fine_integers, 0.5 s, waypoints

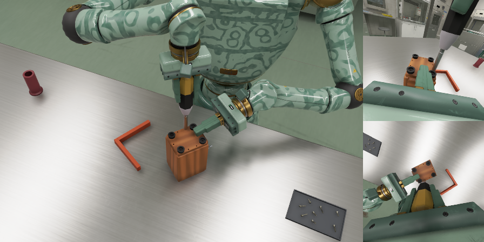R 462 -105 284, 12 6 -99, 39 -92 0, 33. L 470 -69 157, 57 -80 -21, -82 -58 -1, 0. Base. Camera 1066 -32 933, -62 -9 -78, -14 99 0
46189,-10512,28403,-30435,-6146,-2071,3348,47035,-6884,15704,18463,-9635,14938,0,0,0,0

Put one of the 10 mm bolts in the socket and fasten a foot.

46363,-10597,29726,-30453,-6157,-1981,0,47279,-6872,14412,18917,-9798,14570,0,-2,-17,0
